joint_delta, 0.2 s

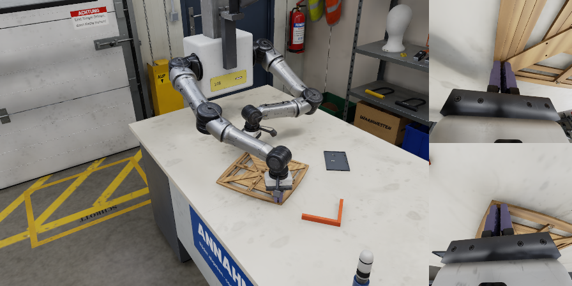R joints 77 13 -91 38 -95 78 -123, 701 -172 27, 0 0 -100, -50 -86 0, 6. L joints 61 11 -88 110 62 -96 127, 355 -49 27, 0 0 -100, 50 -87 0, 6. Torso joints 261. Base. Camera 1524 -852 896, -77 40 -51, 49 87 -6

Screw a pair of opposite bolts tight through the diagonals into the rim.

R497496505489496500773497 L539499458496525541232497 T501
